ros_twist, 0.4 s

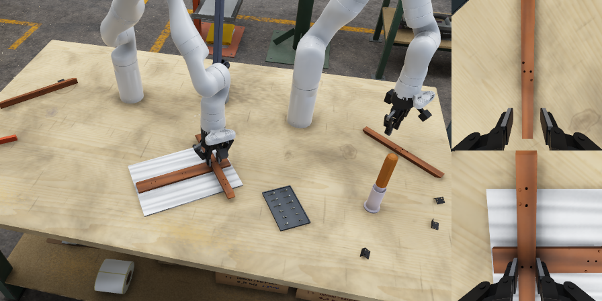R 360 75 44, 0 -1 -100, 57 -82 0, 24. L 120 641 83, 0 0 -100, 80 -60 0, 40. Camera 1254 307 1014, -69 -15 -71, -21 98 0

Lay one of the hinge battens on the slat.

right_twist: {linear: {x: 0.000, y: 0.000, z: -0.004}, angular: {x: -0.01, y: 0.02, z: 0.00}}
right_gripper: {position: 0.001}
left_twist: {linear: {x: 0.000, y: 0.000, z: 0.000}, angular: {x: 0.00, y: 0.00, z: 0.00}}
left_gripper: {position: 0.040}
